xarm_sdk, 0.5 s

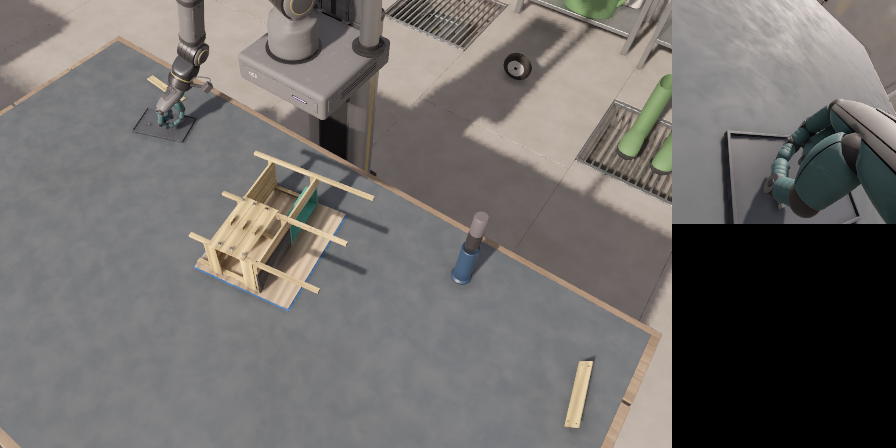R 372 -169 19, 3 8 -100, 94 -34 0, 0, tips 15 34 90, 16 45 91, 5 38 55. Base. Camera 1034 855 1138, -48 -35 -81, -60 80 1
arm.set_servo_cartesian([371.8, -169.1, 18.6, 179.7, -5.1, 70.0])
arm.set_gripper_position(0)
arm.move_thumb(14.8, 33.9, 89.8)
arm.move_index(15.8, 45.2, 90.8)
arm.move_middle(5.4, 37.5, 55.4)
base.move(0.0, 0.0, 0.0)

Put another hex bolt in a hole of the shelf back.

arm.set_servo_cartesian([352.6, -215.4, 24.6, 179.9, -5.3, 90.6])
arm.move_thumb(14.9, 35.7, 89.2)
arm.move_index(16.5, 43.0, 89.2)
arm.move_middle(5.4, 37.7, 54.8)
base.move(0.0, -0.1, 0.0)
